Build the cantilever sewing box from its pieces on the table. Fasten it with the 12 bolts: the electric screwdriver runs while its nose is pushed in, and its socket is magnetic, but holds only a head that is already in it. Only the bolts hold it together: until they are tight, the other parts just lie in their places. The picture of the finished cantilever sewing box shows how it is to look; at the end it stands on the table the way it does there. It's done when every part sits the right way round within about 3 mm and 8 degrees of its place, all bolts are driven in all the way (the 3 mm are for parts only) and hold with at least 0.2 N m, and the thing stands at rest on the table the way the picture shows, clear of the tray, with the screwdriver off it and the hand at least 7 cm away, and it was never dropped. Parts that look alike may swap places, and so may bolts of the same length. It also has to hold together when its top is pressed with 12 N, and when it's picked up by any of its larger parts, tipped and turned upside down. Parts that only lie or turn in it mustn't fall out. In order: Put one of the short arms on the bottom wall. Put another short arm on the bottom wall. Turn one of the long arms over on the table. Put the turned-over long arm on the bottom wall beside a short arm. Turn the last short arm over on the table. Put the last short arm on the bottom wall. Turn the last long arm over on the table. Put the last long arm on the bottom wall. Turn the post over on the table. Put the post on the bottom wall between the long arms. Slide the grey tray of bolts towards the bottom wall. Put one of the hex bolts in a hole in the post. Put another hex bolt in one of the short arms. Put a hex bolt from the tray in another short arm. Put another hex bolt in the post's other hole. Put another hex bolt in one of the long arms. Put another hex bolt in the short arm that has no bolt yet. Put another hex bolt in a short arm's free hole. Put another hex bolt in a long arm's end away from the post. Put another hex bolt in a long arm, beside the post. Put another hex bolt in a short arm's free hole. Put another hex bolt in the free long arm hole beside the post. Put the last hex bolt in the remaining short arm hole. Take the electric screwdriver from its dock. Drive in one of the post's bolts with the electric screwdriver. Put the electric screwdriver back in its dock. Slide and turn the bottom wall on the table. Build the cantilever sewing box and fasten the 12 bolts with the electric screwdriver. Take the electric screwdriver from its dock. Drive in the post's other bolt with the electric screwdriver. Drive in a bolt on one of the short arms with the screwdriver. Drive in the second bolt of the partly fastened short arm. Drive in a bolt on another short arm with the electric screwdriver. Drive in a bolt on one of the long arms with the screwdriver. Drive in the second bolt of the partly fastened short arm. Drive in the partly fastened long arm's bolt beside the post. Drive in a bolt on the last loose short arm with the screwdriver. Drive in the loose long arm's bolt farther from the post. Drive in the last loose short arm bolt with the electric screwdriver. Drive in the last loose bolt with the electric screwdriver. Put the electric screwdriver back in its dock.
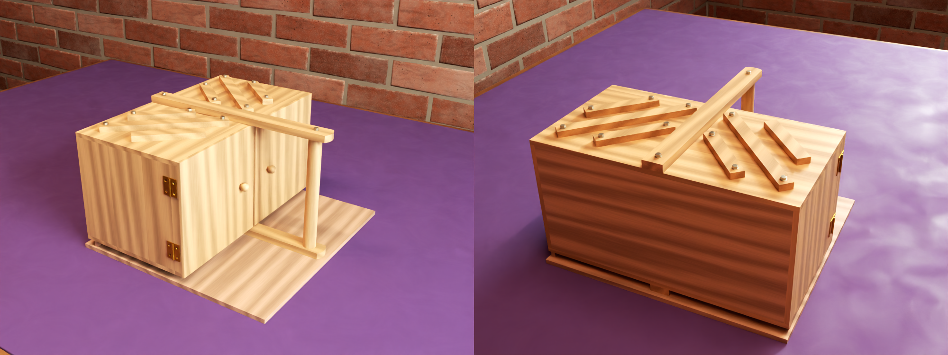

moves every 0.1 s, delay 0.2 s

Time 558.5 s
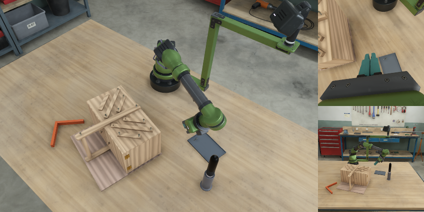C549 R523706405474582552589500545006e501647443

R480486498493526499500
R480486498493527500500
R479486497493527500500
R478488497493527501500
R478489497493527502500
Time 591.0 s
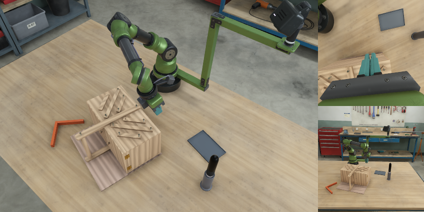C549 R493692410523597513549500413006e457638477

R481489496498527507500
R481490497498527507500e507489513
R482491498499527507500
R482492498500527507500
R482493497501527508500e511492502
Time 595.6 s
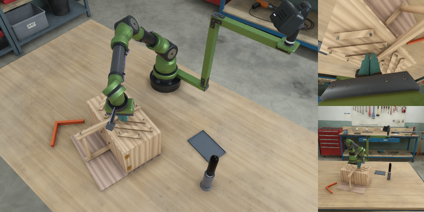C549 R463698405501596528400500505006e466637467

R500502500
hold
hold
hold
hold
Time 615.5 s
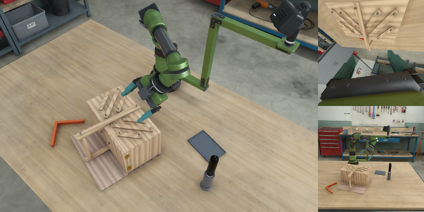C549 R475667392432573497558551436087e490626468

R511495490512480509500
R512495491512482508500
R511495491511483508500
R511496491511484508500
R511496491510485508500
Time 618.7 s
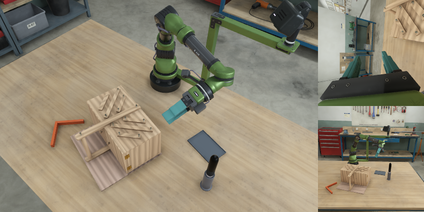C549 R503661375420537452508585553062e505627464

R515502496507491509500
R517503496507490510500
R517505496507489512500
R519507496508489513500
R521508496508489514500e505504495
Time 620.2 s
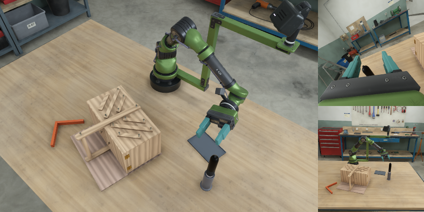C549 R538682371443508418422526557062e520634457

R516541502503494510500
R511535501502495508500
R507525500501497505500e508517490
R504515499501499502500
R501507499
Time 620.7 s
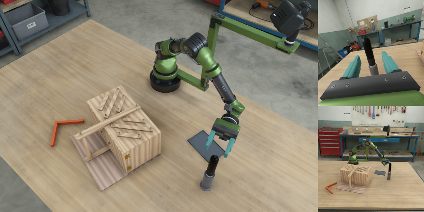C549 R549706372454500411411502546062e531648448

hold
hold
hold
hold
hold
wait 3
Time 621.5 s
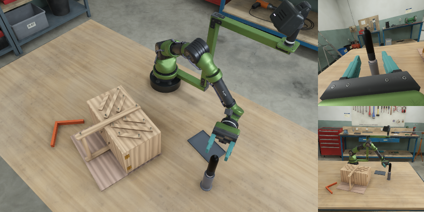C549 R549709371454500411411501546062e532649448

hold
R499500497500502501500
R497501494500506501490e503509495
R495503489500512500500
R493505484500517500500e509528487
R493506481500520500500
R492507481500519500500e513539487
R496505486499514500500e508534490
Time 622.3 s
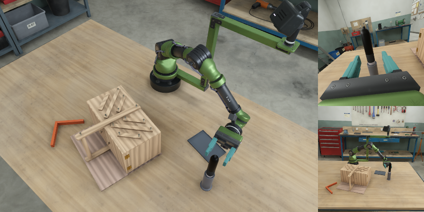C549 R547710367440500420420500560056e535657444

R496503492499510500500
R498501496500505500500e502513497
hold
hold
hold
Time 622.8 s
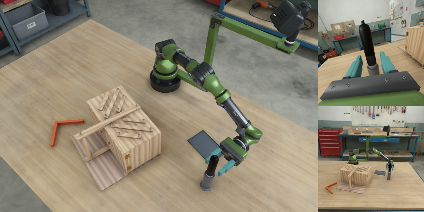C549 R545712360422500437437500578052e539672440

hold
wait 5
R499500499
R496500497
R493500494
R490500492
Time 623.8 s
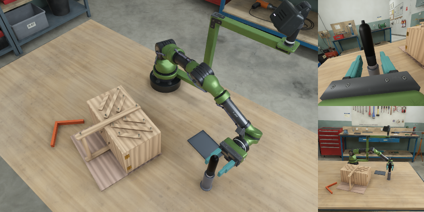C549 R544712360422500437437500578052e538672439

R489500491
R488500491
R490500491
R493500493
R496500496
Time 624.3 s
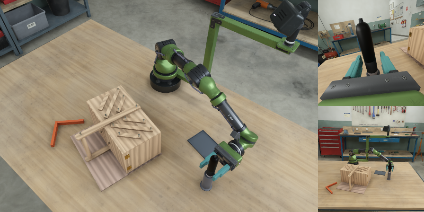C549 R539712356422500437437500578052e535672438

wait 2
R500500500500500500460
R500500500500500500460
R500500500500500500460
hold
R500500500500500500460
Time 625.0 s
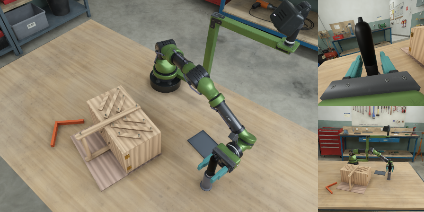C549 R537712354422500437437500578048e534673437

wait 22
R500499500
R500496500
R499491500
R500486501
R500481500
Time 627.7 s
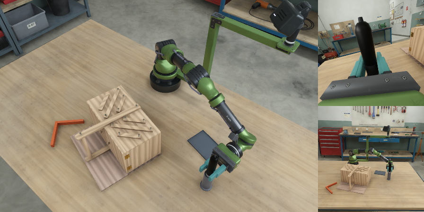C549 R537711354422500437437500578034e534671438

R500478500e495488502
R500474499
R501470499
R501467499
R500466500
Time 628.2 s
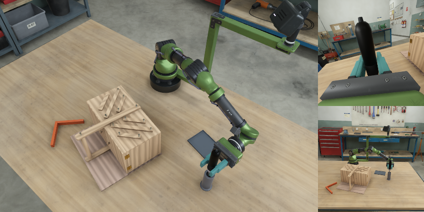C549 R537700354422500437437500578034e532664439

R499470501
R500478500
R500487500e497496501
R501493500
R500498500
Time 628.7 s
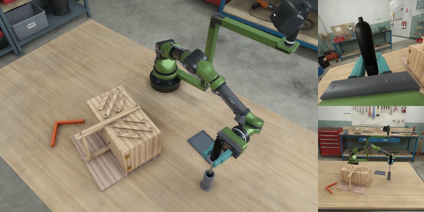C549 R537685354422500437437500578034e531657442

hold
hold
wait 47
R497496501500501500500
R492491503500503500500
R483486505500506500500
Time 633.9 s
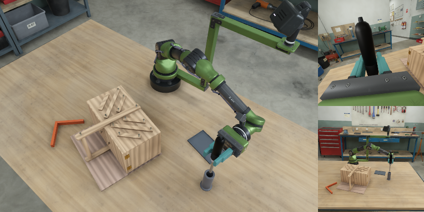C549 R537684354422500437437500578034e531657442

R475482508500508500500
R465480510500510500500
R458480512500511500500
R454482514500511500500
R452484515500510500500
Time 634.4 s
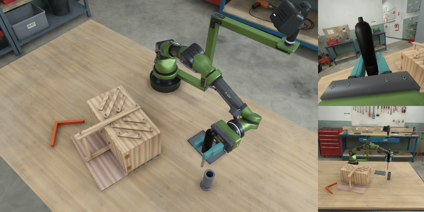C549 R524676358414500448448500586034e525649445

R451485514500510500500e484481511
R451486513500509500500
R452487514500508500500
R452488515500508500500
R452489515500508500500
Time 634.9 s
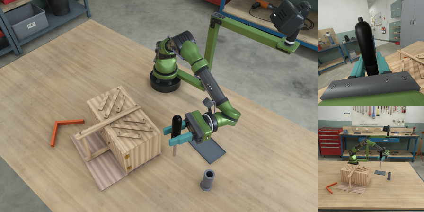C549 R497668365407500464464500593034e515639450

R451489514500508499500
R451490513500507500500
R452492513500507500500e478493507
R452492514500508500500
R452491515500508500500
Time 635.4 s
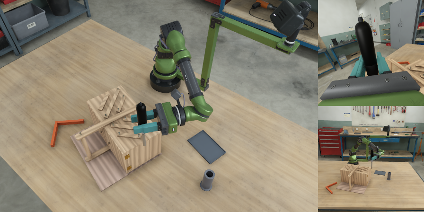C549 R471662373402500478478500598034e504633455

R452491515500508500500
R452492514500508500500
R452492513500508500500
R452494514500509500500e481503500
R452497514500511500500
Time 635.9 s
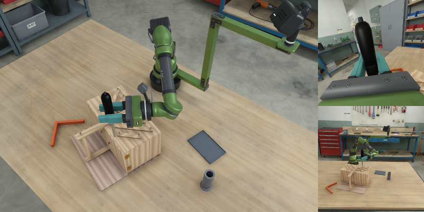C549 R444658381400500493493500600034e496632458

R454499514500512500500
R460504513500511500500
R469509511500509500500
R480513508500507500500
R489514504500504500500
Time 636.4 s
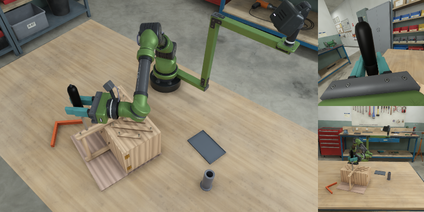C549 R420658388401501513513500599034e487637454

R495512501500502500500
R499508500
R501504500
hold
R500500500
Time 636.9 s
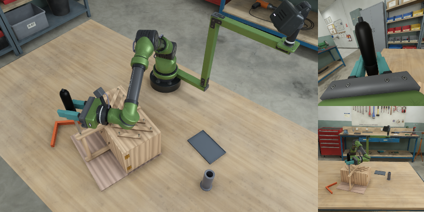C549 R416664389402501519519500598034e486640451

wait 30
R499500501
hold
R499501501
R499502501
R499503501
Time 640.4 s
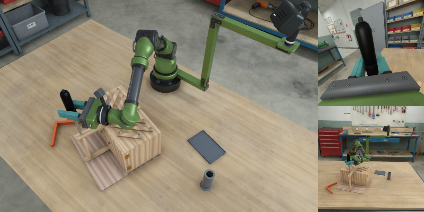C549 R416665390402501519519500598034e486640452

R499503501
R500503500
hold
hold
R500500499
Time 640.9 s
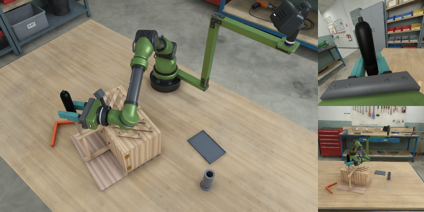C549 R415666390402501519519500598034e485640452

R501500498
R501501498
hold
R500501500
R500502500
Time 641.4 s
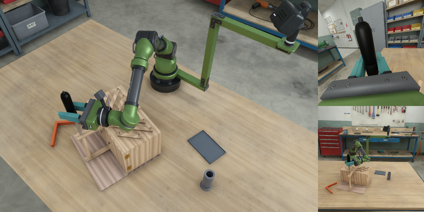C549 R416667389402501519519500598034e486641451

R500502500
R500503500
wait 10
R500503500
R500504500e496502499
R500505500
R499506500
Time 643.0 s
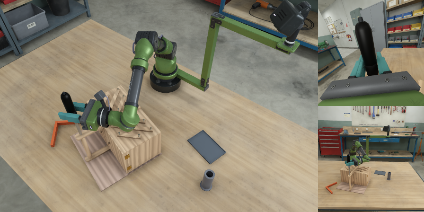C549 R416667389402500519519500598034e485641451

R500506500
hold
hold
hold
hold
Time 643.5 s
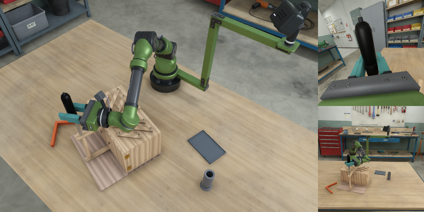C549 R415668389402501519519500598034e485641451

hold
hold
hold
hold
hold
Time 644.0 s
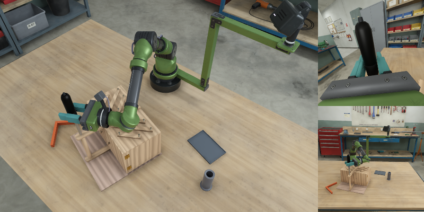C549 R415668389402501519519500598034e485641451

hold
R500505500
hold
R500506500
R501506500
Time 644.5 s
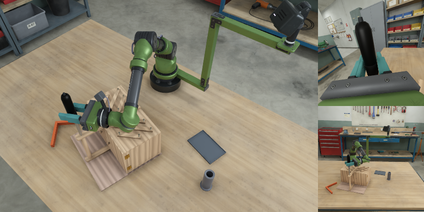C549 R415668389402501519519500598034e485641451

R501506500
R501506500
hold
R501506500
hold
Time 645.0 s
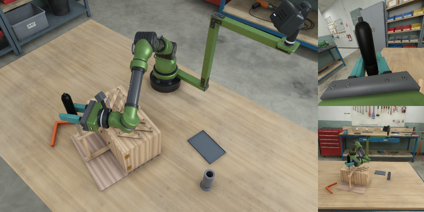C549 R416668389402500519519500598034e485642451

R500507500
hold
hold
hold
hold
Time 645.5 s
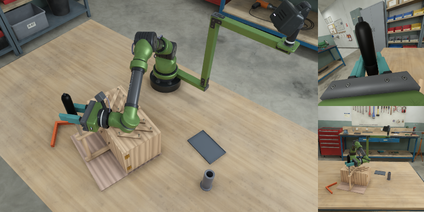C549 R416668389402500519519500598034e485642451

hold
hold
hold
hold
hold
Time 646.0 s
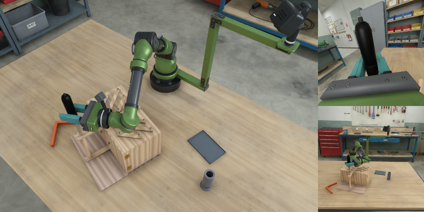C549 R416669389402500519519500598034e485642451

R500506501
hold
hold
R500506500
hold
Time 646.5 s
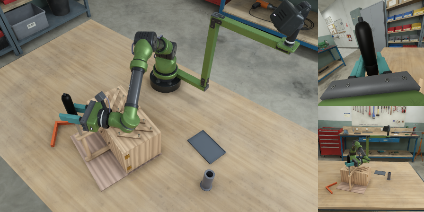C549 R416669390402501519519500598034e485642451

hold
hold
hold
hold
R500506500
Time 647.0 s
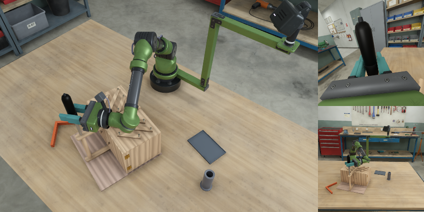C549 R416669389402501519519500598034e484642451

hold
hold
hold
R500506500
hold
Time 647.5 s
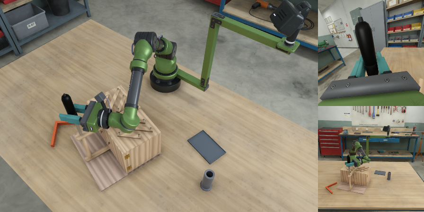C549 R416669389402501519519500598034e484642451

hold
hold
R500506501
hold
hold
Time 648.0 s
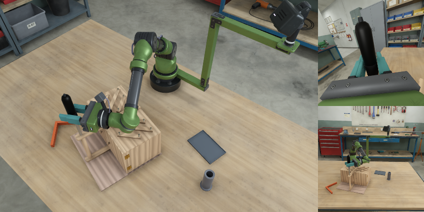C549 R416669389402501519519500598034e484642451

hold
hold
R500506500
hold
hold
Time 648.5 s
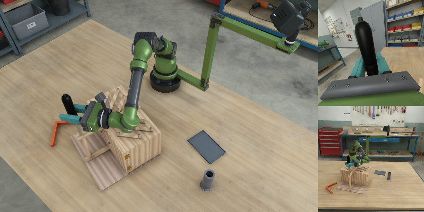C549 R416669390402501519519500598034e484642451

R501506501
R501506500
hold
hold
hold
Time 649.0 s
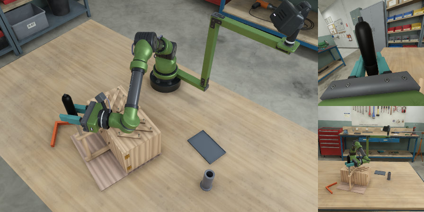C549 R416669389402500518518500598034e485642451

R500506501500501500500
R500507501
hold
hold
hold
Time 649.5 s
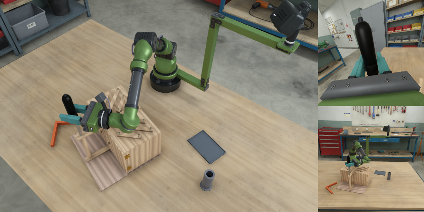C549 R416669390402500519519500598034e485642451

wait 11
R500508500
hold
hold
hold
hold
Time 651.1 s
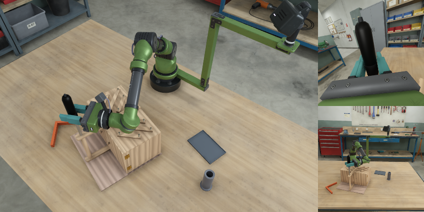C549 R416669389402500519519500598034e485642450

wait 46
R500507500
R500506500
R500504500
R500500500
R500495501
R502493504500501500500
R504490509500502500500
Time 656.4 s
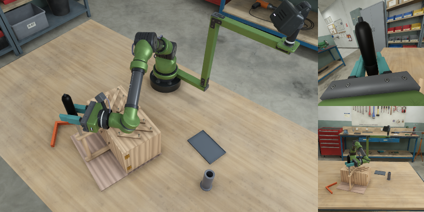C549 R416668389402500519519500598034e485642451

R507488517501504500500
R511490527502506499500
R515495538504507499500
R520499544505507498500e509477523
R524501547506507496500
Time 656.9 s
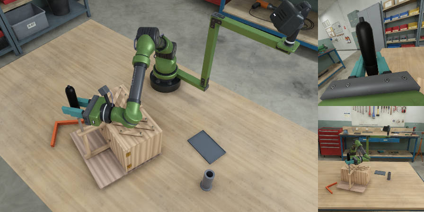C549 R419664397403499525524506597034e488635456

R525501547505507495500
R525502549505507495500
R525504549506507495500
R525504548505507494500
R525503548505508493500
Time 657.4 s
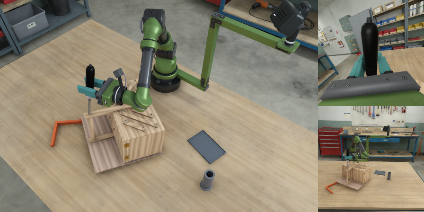C549 R430662421406497535534507594038e494625469

R525503548504508494500
R524503545503508494500
R520503537502507495500
R516504528502507496500
R511504519502505496500
